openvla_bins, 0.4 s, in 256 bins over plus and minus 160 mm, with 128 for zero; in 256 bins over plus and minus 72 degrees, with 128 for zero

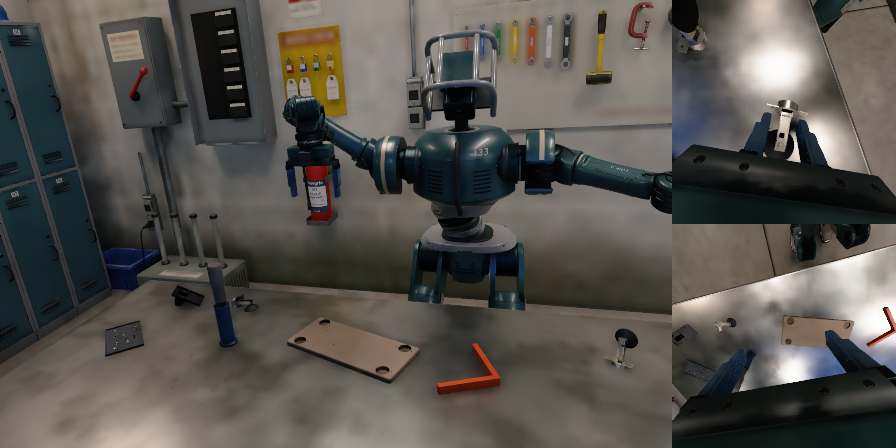R -53 -82 1257, 10 94 32, 93 3 -36, 110. L 784 250 1055, -27 71 65, 74 -28 61, 36. Base. Camera 677, -10 -94 -32

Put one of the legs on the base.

128 128 128 128 128 128 255 128 128 129 128 129 128 0 128 128 128
